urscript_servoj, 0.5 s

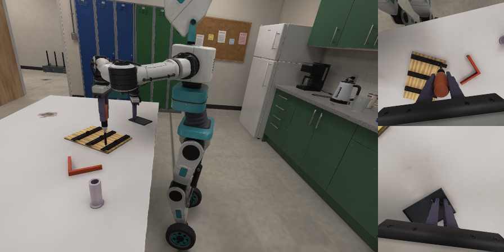R joints 64 33 -90 88 -112 76 26, 462 -157 15, 0 0 -100, 54 -84 0, 12. L joints 80 63 -82 113 84 -90 61, 418 296 191, 1 0 -100, -21 98 0, 35. Torso joints 409. Base. Camera -106 1123 578, 11 -91 -40, -98 -16 11
servoj([1.1148, 0.5742, -1.5646, 1.5442, -1.9569, 1.3294, 0.4553]) # right
rq_move(230) # right
servoj([1.3916, 1.1064, -1.4330, 1.9732, 1.4738, -1.5748, 1.0720]) # left
rq_move(185) # left
set_torso([0.409])
set_base([0.000, 0.000, 0.0000])

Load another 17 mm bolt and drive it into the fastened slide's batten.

servoj([1.1201, 0.5806, -1.5633, 1.5627, -1.9564, 1.3376, 0.4654]) # right
rq_move(255) # right
servoj([1.3934, 1.1071, -1.4316, 1.9751, 1.4753, -1.5771, 1.0732]) # left
rq_move(205) # left
set_base([0.000, 0.000, 0.0003])
